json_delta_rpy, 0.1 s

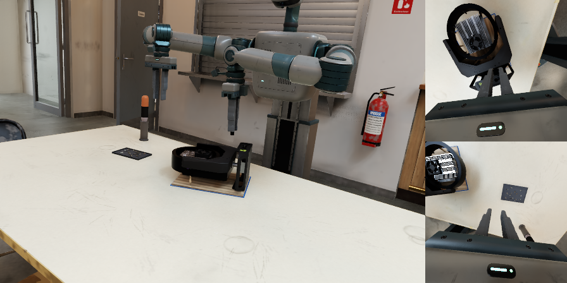R 516 -340 268, 0 1 -100, 16 -99 -1, 27. L 502 29 205, -2 4 -100, -98 -20 2, 17. Base. Camera 1547 690 475, -79 -56 -26, -60 80 8

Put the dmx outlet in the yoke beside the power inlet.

{"right": {"position": {"x": 0.3, "y": -0.2, "z": 0.0}}, "left": {"position": {"x": -3.6, "y": 9.6, "z": -1.4}, "rotation": {"roll": 1.0, "pitch": 1.7, "yaw": 4.1}, "grip": 0.00}}
